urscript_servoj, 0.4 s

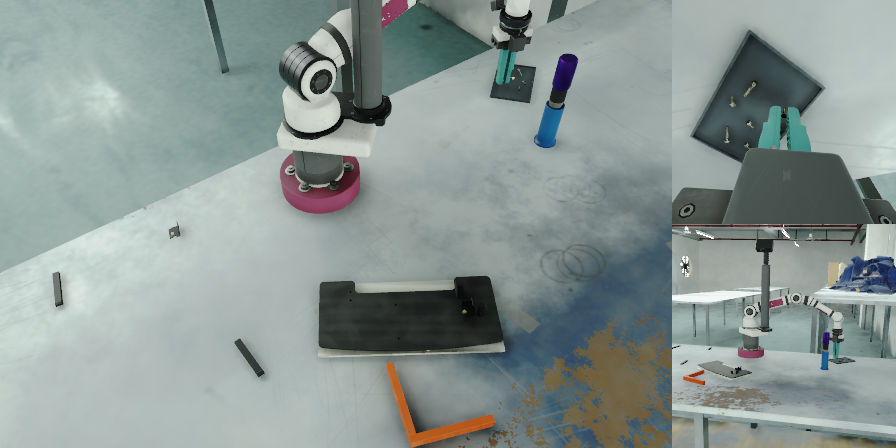R joints -137 66 53 -19 71 93, -403 369 29, -1 0 -100, 41 -91 0, 6. Camera 812 264 857, -63 -18 -76, -21 98 -6
servoj([-2.3970, 1.1594, 0.9221, -0.3375, 1.2391, 1.6219])
rq_move(235)

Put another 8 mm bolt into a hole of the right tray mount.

servoj([-2.3949, 1.1615, 0.9157, -0.3457, 1.2522, 0.9840])
rq_move(254)
